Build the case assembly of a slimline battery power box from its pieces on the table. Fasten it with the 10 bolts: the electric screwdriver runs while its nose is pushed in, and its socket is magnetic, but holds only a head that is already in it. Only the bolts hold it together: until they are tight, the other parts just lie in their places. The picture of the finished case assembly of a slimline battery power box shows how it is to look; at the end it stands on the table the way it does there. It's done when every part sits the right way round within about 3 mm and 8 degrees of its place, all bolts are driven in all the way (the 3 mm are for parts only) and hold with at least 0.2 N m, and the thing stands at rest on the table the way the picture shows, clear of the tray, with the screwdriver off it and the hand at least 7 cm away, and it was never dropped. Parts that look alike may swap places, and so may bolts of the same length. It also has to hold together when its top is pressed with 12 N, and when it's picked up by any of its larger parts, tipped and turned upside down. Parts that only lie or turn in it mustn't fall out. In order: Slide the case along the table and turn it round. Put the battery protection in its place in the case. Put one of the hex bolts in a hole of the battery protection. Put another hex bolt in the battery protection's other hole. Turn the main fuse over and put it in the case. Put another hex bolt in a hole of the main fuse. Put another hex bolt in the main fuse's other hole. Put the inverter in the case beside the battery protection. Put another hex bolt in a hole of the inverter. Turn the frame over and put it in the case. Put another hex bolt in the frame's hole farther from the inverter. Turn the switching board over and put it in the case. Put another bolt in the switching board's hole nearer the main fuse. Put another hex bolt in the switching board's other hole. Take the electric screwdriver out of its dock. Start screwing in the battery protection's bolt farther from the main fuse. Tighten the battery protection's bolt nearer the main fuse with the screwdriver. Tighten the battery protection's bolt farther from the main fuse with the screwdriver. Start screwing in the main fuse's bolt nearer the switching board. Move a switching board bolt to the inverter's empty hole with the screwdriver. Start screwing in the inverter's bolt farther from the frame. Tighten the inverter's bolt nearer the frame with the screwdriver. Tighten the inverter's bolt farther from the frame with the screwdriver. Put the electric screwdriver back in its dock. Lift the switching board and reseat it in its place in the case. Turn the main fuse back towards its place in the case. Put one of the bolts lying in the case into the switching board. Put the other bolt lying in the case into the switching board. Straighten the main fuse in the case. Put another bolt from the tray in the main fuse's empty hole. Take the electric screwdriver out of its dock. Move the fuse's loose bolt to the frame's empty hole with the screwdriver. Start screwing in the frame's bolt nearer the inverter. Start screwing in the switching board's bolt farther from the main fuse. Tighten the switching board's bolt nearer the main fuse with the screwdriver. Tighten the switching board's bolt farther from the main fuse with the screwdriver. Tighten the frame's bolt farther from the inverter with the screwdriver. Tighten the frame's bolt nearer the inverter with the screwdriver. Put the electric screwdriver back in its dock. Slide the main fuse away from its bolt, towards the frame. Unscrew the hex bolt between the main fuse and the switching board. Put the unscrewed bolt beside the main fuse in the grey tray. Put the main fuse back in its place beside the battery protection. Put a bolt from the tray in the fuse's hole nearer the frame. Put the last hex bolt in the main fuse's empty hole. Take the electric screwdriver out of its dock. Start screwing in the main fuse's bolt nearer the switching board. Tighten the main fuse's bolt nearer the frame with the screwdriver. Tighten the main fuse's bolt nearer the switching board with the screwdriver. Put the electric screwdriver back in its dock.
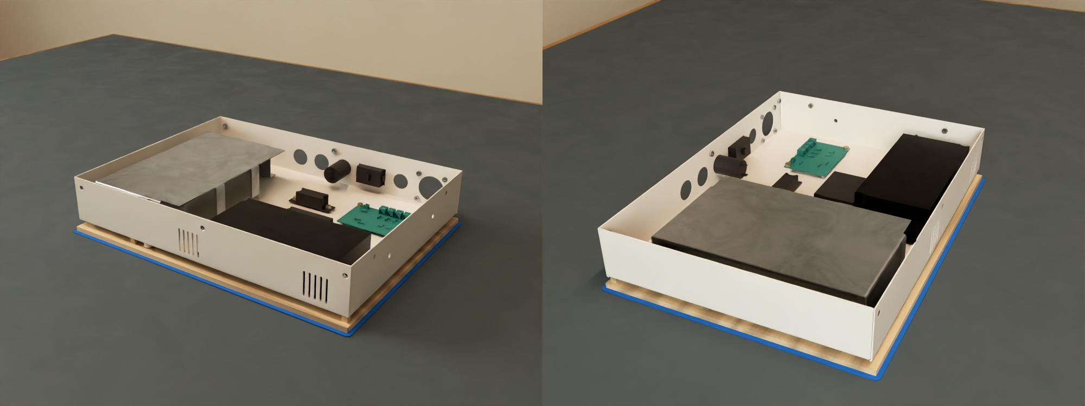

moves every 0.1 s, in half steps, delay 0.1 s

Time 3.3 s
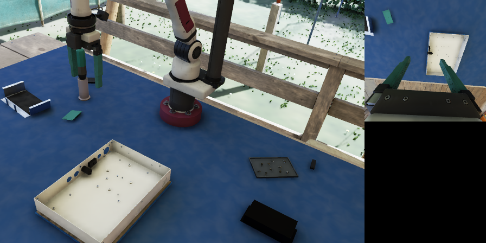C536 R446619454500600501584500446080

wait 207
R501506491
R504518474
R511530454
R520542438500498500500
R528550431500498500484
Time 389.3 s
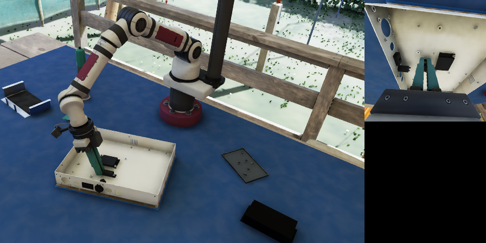C536 R456690437527596494519500598006

R500504500
R500504497
hold
hold
hold
hold
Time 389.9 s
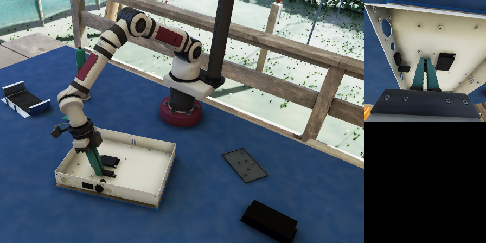C536 R456690437528596494519500598006

hold
hold
hold
hold
R498504499
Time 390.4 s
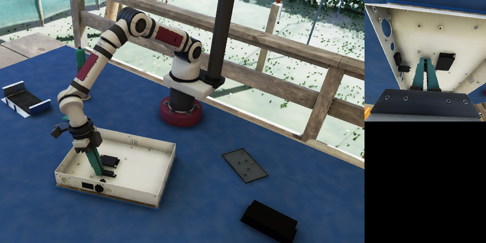C536 R456690437528596494519500598006

hold
R497504500
hold
hold
hold
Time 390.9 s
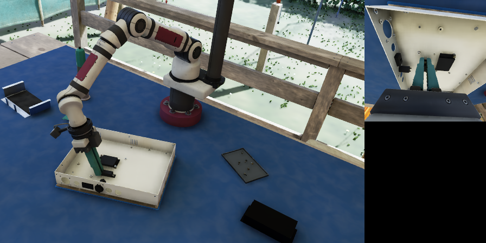C536 R455690437528596494519501598006

hold
hold
hold
hold
R502504501
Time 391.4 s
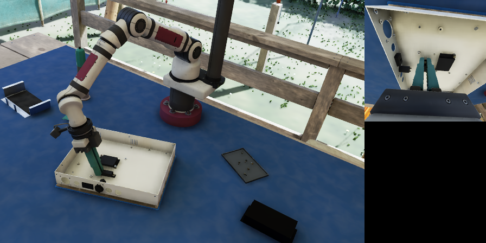C536 R455690437528596494520501598006

R503504502
hold
hold
hold
hold
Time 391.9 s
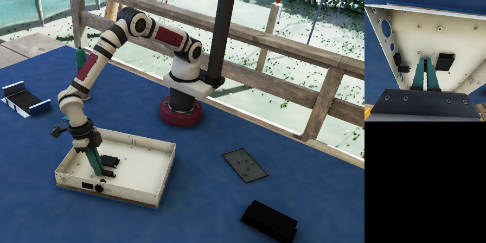C536 R455690437527596494519501598006

hold
hold
hold
hold
R502502501
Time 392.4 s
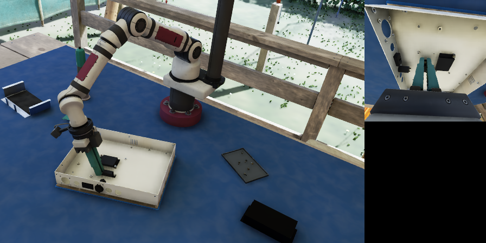C536 R455690437527596494519501598006

hold
hold
hold
hold
R500502503500500500514
R500502503500500500504
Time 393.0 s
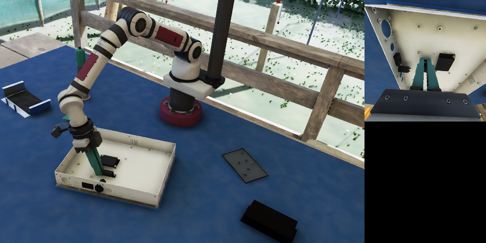C536 R455690437527596494520501598006

hold
hold
hold
hold
hold
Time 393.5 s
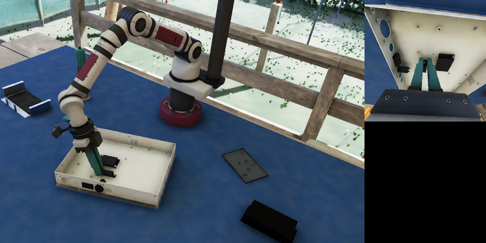C536 R455690437527596494520501598010

hold
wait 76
R498494499
R494480501
R494466498
R502460487502502501500
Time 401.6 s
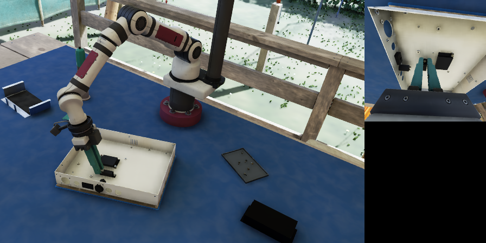C536 R455687437527596494520501598010

R517454473503502502504
R532446459503502502500
R548444451504504501524
R561450443506506502500
R572462441505508504540
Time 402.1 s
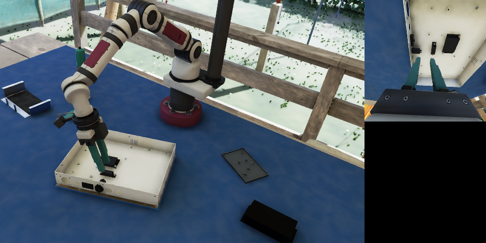C536 R463674428525597496523498597032

R581476440504508505537
R584490442504508505532
R587502445503508502500
R586508449502508501500
R587510452500508503500
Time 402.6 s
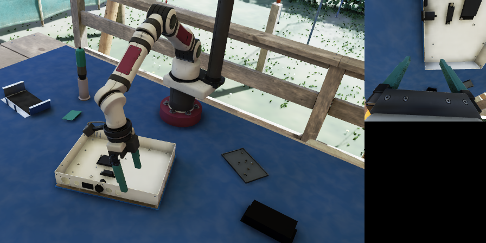C536 R485670412520598499530495595080

R589510456500508503500
R593510461500508503500
R597510465499508502500
R598510467499506502500
R597510472499506502500
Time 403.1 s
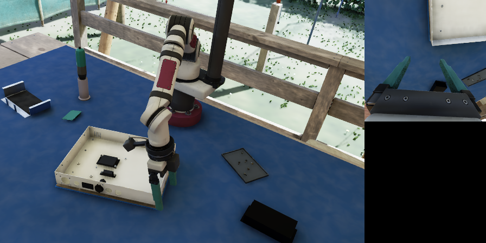C536 R510672401516599498537496593080

R598510477499508502500
R598510485497508500500
R601508487497508500500
R601508490497508500500
R600506491497506500500
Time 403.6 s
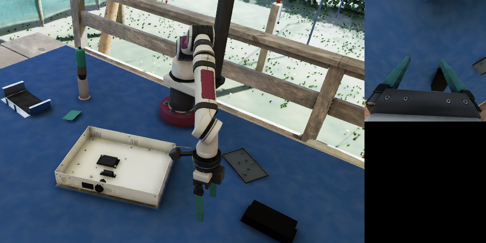C536 R537674396513599496544498590080

R600506496497506498500
R599508503497508498500
R600508509497508498500
R599506513497506498500
R591506517498506496500
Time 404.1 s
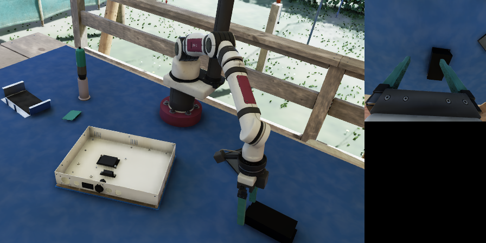C536 R564676397512599493550500587080

R580506516
R562510513500504497500
R539516508
R518516503
R507508500
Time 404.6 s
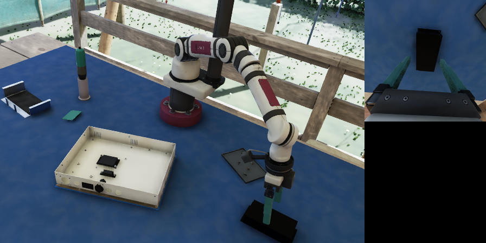C536 R581679400513599492553500585080

R501502498498500499500
R500500500
hold
hold
hold
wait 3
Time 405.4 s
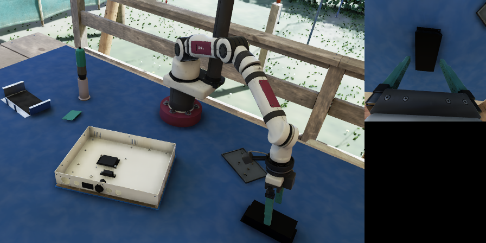C536 R581679400514599491553501585080

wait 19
R499510502
R499524504
R502534504
R504538501
R504536498
R504528498
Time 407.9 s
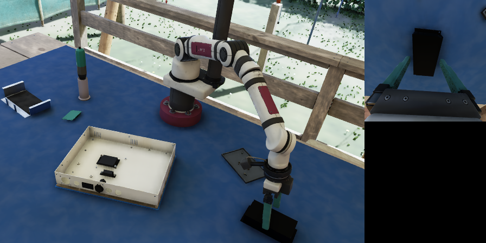C536 R581686400514599491553500585080

R504516498
hold
hold
R500500500501500498460
R500500500501500498460
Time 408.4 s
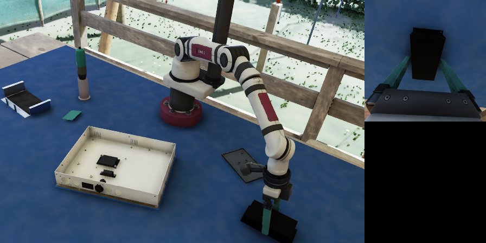C536 R582690400514599491553500585080

R500500500500500500460
R500500500500500500460
R500500500500500500490
R500500500500500500490
R500500500500500500490
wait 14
R500498500
R500482500
R497464500
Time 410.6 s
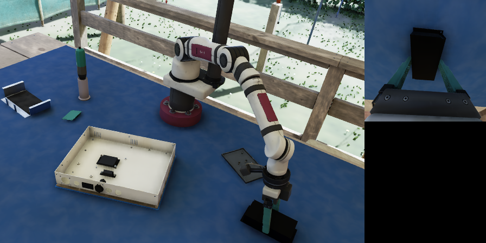C536 R582690400514599492553500585069

R481452496499500502500
R460450491499498502500
R436454486500496503500
R417460484500494503500
R406468486500494503500
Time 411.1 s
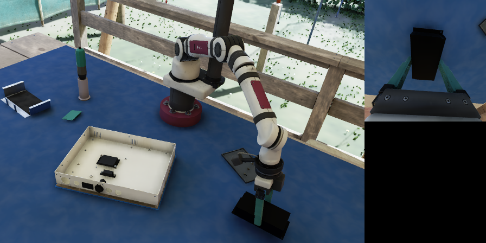C536 R572679398513599492551500586069

R401474493500496503500
R400474499500494503500
R397474502500494503500
R396476506500494503500
R397480509500494503500
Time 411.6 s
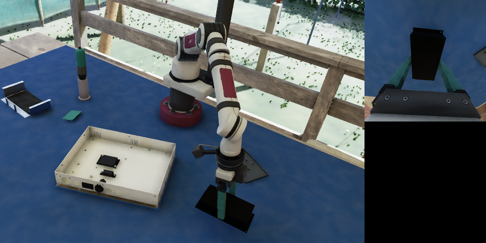C536 R545673398512599493546500589069

R398482515500494503500
R400484519502494501500
R402486525502494501500
R406490531502494501500
R404490537500494503500
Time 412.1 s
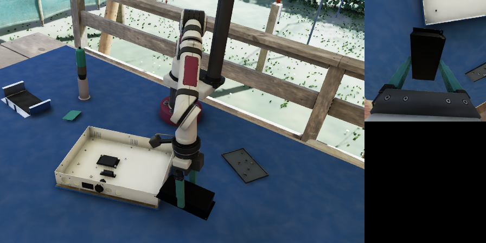C536 R518671403511599495541500591069

R403488541502494501500
R405486545502494501500
R409488550502494501500
R413490555502492501500
R414490556500492500500
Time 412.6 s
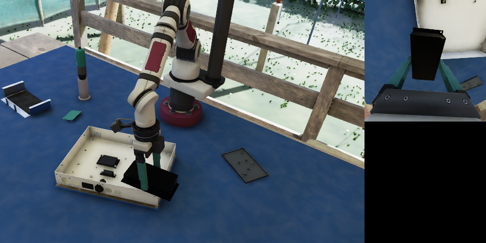C536 R494669415512599497535499594069

R419488560500494500500
R425488566501494498500
R429490570501494498500
R434496573501494498500
R441504578500492500500
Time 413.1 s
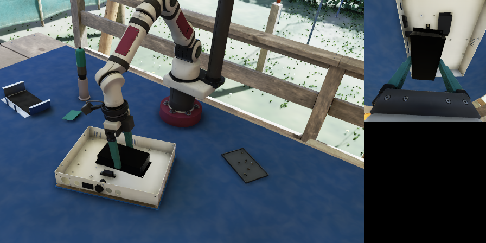C536 R473667433514599497529499596069

R446510584500492500500
R451512588500492497500
R455512586500492497500
R465514579500494497500
R477514570500496497500
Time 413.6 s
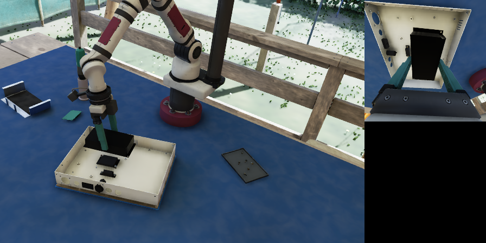C536 R460671455516599497522499598069

R485516551500496500500
R489518532
R495518516
R498514506
R499508502
